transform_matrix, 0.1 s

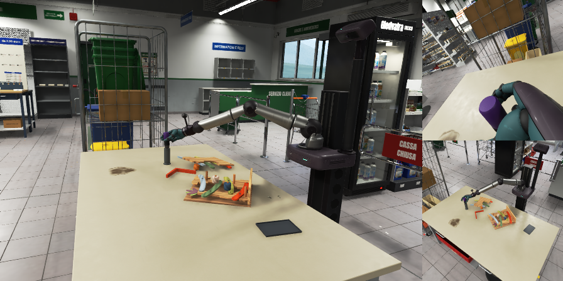R 764 -526 166, 88 1 -47, -1 -100 -4, 70, tips 15 5 124, 23 89 125, 6 89 125, -10 40 66, -21 39 60. Base. Camera 1198 1263 573, -38 -90 -22, -92 38 3
matrix: 0.474 -0.008 0.880 0.764 -0.041 -0.999 0.013 -0.526 0.879 -0.043 -0.474 0.166; gripper: 0.070; thumb: 0.015 0.005 0.124; index: 0.023 0.089 0.125; middle: 0.006 0.089 0.125; ring: -0.010 0.040 0.066; little: -0.021 0.039 0.060
base: 0.000 0.000 0.000

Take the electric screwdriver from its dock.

matrix: 0.477 -0.006 0.879 0.771 -0.041 -0.999 0.016 -0.525 0.878 -0.043 -0.476 0.168; thumb: 0.015 0.005 0.125; middle: 0.007 0.089 0.125; little: -0.021 0.039 0.059
